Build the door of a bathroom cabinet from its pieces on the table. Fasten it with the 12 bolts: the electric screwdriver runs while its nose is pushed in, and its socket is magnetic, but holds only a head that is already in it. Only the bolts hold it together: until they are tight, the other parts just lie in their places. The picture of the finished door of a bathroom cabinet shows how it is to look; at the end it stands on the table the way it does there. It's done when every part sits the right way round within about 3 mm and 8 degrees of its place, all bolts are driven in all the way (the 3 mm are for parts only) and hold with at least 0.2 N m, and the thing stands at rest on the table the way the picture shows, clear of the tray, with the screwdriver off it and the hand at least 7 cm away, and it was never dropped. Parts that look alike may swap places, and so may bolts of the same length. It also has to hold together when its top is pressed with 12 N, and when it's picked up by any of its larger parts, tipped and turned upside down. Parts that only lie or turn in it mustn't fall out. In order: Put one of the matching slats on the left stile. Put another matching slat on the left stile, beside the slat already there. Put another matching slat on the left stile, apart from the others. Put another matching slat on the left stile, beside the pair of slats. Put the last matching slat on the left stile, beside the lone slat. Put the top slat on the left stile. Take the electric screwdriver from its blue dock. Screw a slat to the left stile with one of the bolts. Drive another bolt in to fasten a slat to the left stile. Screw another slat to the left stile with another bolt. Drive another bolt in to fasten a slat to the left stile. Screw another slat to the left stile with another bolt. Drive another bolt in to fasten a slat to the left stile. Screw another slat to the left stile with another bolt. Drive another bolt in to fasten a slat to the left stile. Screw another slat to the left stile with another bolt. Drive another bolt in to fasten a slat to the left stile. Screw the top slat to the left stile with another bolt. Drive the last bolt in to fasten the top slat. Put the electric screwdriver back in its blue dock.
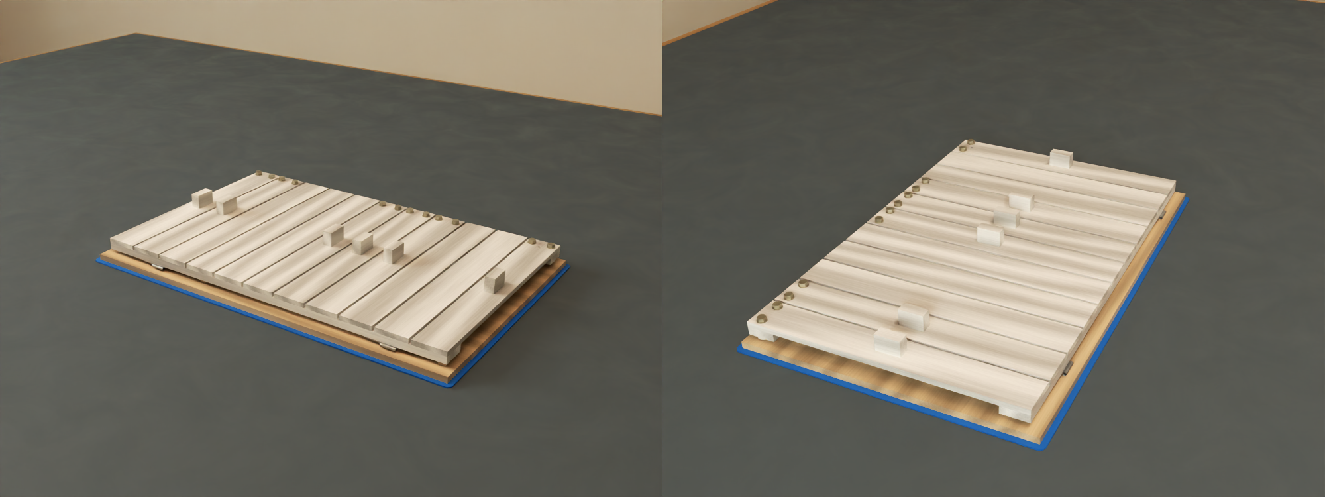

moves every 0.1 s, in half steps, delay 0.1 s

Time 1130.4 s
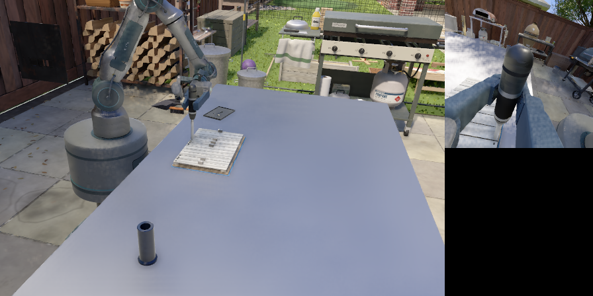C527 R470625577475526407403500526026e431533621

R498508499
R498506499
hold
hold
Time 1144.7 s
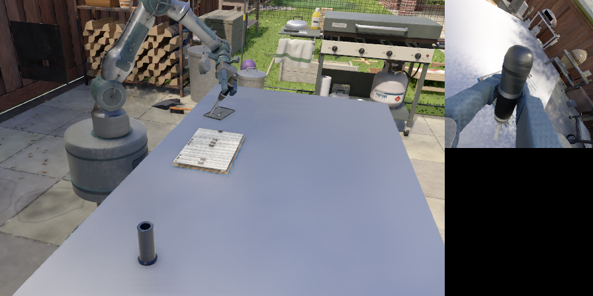C527 R510622617510547412417455466026e435538635

R557520594503476520500
R555522593502476520500
R553524590501476520500
R552526588501476521500
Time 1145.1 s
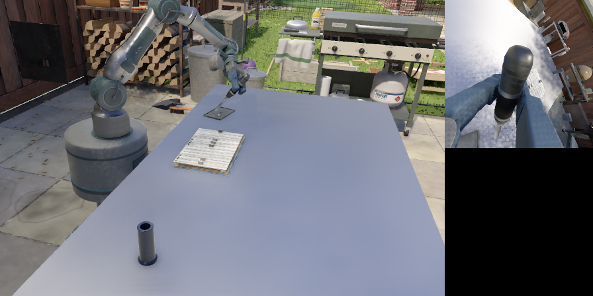C527 R522626636517551416432444453026e442546645

R551530588500474521500
R549534587499474521500
R545538583498474521500
R534540571498478518500
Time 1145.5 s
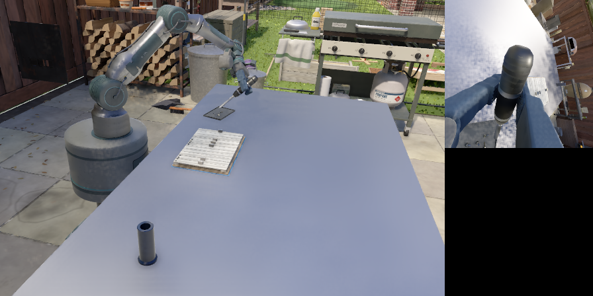C527 R533633655523554419450435443026e449558655

R521540552497480515500
R510534531497486511500
R503524514498492505500
R499512503
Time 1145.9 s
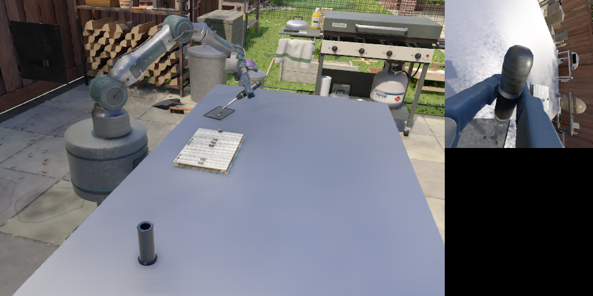C527 R538641667527555421467428439026e453568662

R497502499
R497498499503500501500
hold
hold
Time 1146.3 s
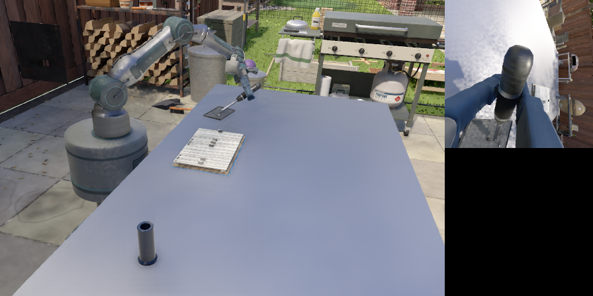C527 R538644667527555421468428439026e454569663

hold
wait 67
R494498501500498500500
R490502502500494500500
R486506504500492500500
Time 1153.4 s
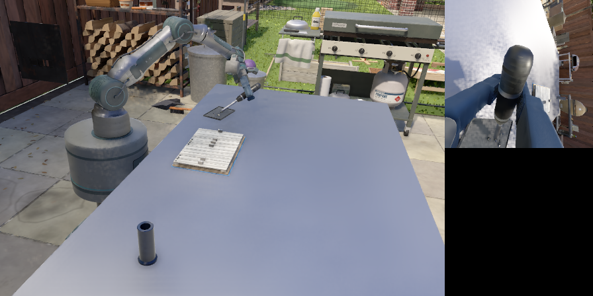C527 R538644667528555421469428438026e454569663

R487508501
R488506498
R492504497
R490500497
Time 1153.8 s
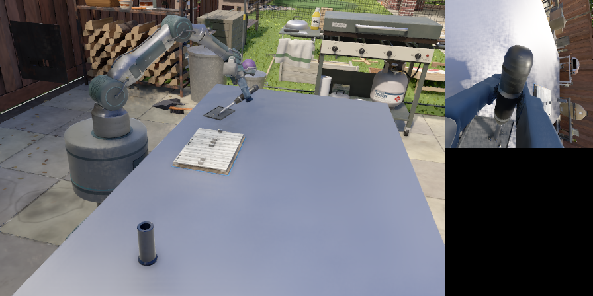C527 R536646667530555422471428438026e452567663

R488498498
R484496498
R481496495
R479496495
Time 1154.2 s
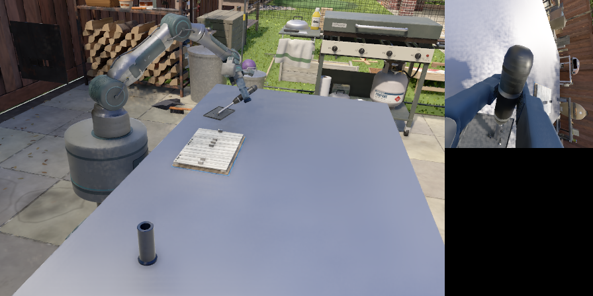C527 R534647667530555422471428437026e451566663

R478496498
R476496499
R475496497
R475496497
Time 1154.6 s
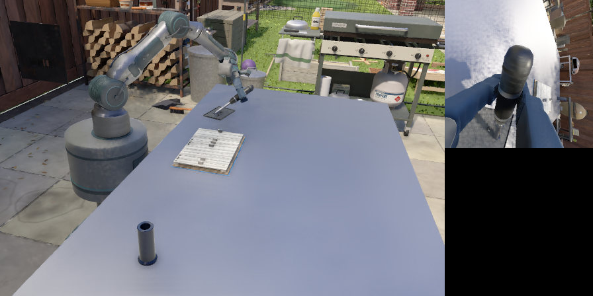C527 R530647667531555422471428437026e449563662

R474496499
R474496499
R476496499
R480496493
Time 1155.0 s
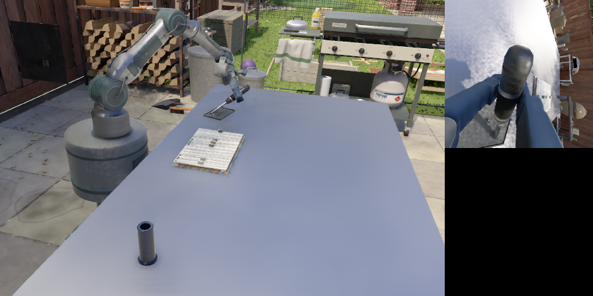C527 R525647667530555422471428437026e446561662

R483496489
R485496484
R488496481
R488496481
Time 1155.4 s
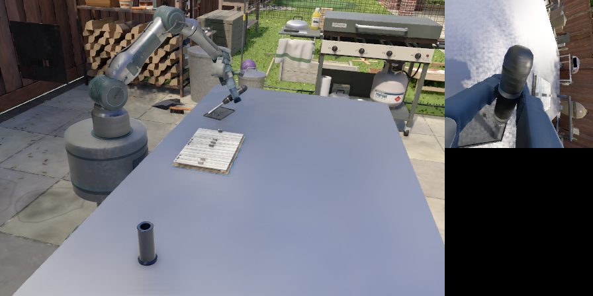C527 R522647664530555422471428437026e445558661

R490496485
R492496490
R493496492
R493496492
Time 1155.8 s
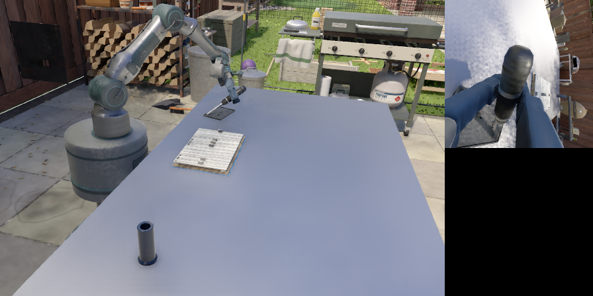C527 R521647662530555422471428437026e444556659

R493496494
R497496497
R502496499
R505492502
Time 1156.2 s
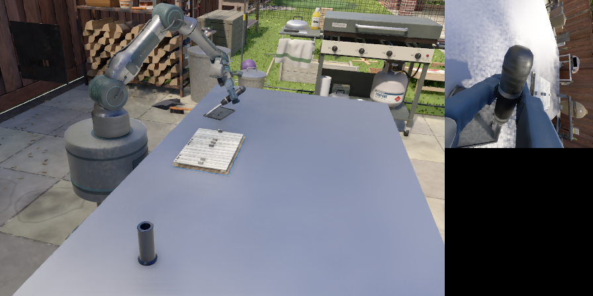C527 R520647661530555422470428437026e443556659

R508488503
R503488503
R500492500
hold
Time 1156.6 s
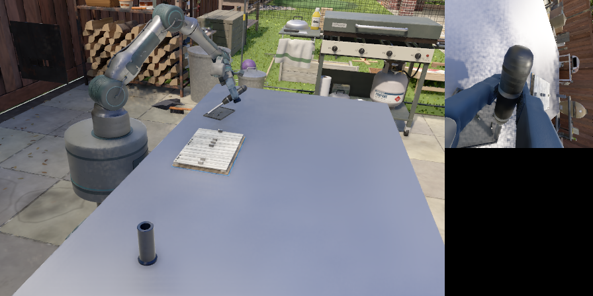C527 R522645662530555422470428437026e444556659

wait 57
R498496494498506501500
R496496491493512498500
R497496486488518498500
R493494484487520495500
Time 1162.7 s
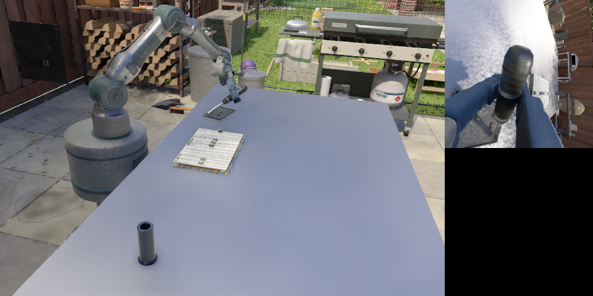C527 R522645661527553420468427440026e445558660

R490494480487522495500
R490492481486522496500
R491496484489516497500
R490500492494508499500
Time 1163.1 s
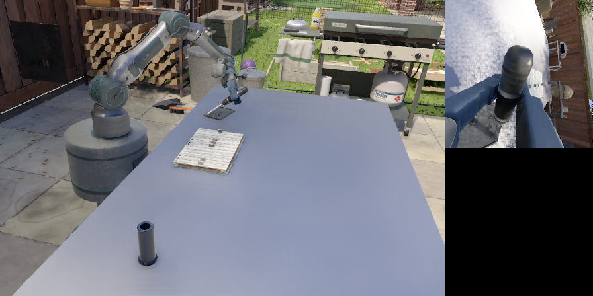C527 R520645657516545412458423453026e450564662

R491498497
R492496498
R496498498508494502500
R500504500519488504500
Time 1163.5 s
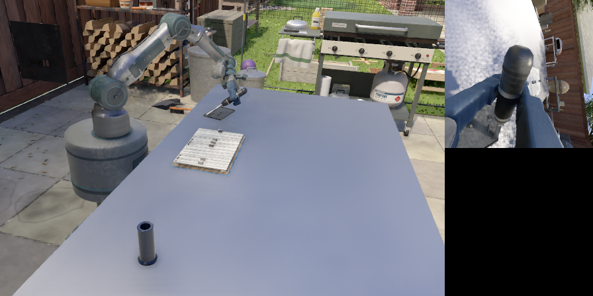C527 R519645656513542410455422457026e451565662

R501506502528482506500
R502506503530480507500
R502506503529480506500
R501506502531482506500
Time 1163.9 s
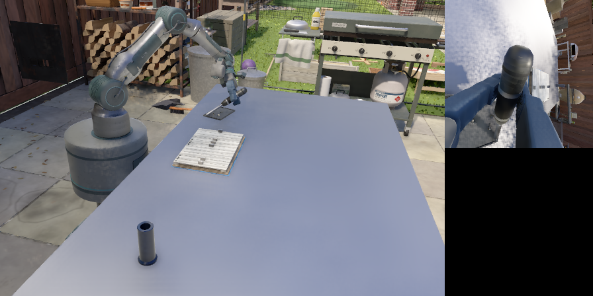C527 R520647657521556420464429440026e446557657

R501506502530482507500
R503506503529482506500
R502506504528480505500
R501506504530480506500
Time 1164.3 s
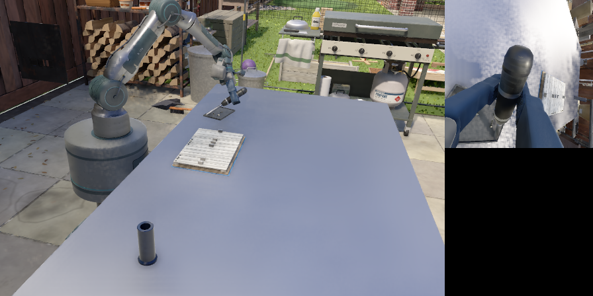C527 R521649657528572437475442423026e441548650

R501504504529480505500
R502506506527480507500
R501504506526482506500
R501502506523482503500
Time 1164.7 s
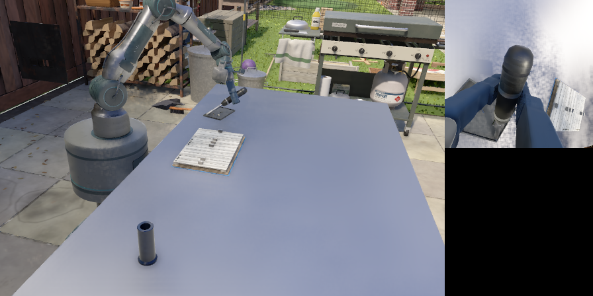C527 R522650659532584457488458410026e437542642

R499498504516488501500
R496494503
R496492500502498502500
R494490499
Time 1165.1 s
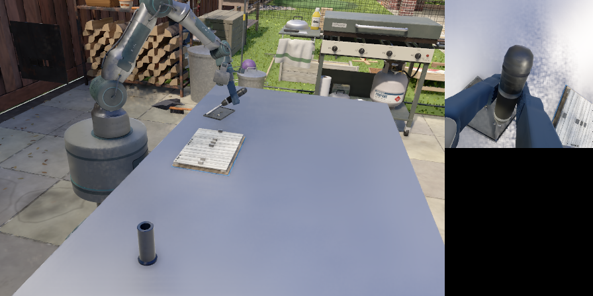C527 R522651660533589470496469405026e435539638

R494488497
R494488497
R496490498
R496492500
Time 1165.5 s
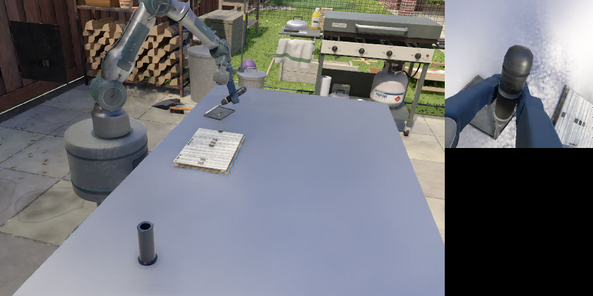C527 R522650660533590470497470405026e434538637

R500490500
R504488500
R508484501
R510480501
